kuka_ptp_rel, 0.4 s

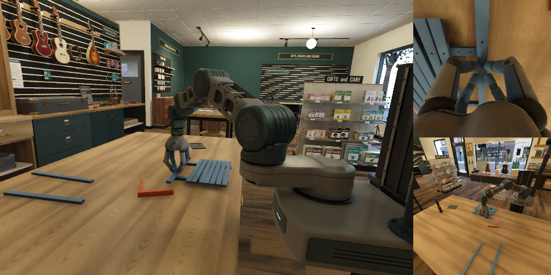R joints -12 59 59 62 1 58 -3, 562 -343 39, 0 -1 -100, 70 -71 0, 22, tips 0 -20 156, 20 0 157, 0 20 156, -20 0 156. Torso joints 564. Base. Camera 277 583 398, 16 -96 -21, -99 -17 4

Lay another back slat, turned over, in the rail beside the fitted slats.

GRIP(51.1)
SET_thumb({thumb_x 0.0, thumb_y -28.1, thumb_z 7.5})
SET_index({index_x 37.0, index_y 0.0, index_z 11.7})
SET_middle({middle_x 0.0, middle_y 34.0, middle_z 10.9})
SET_ring({ring_x -34.0, ring_y 0.0, ring_z 10.8})
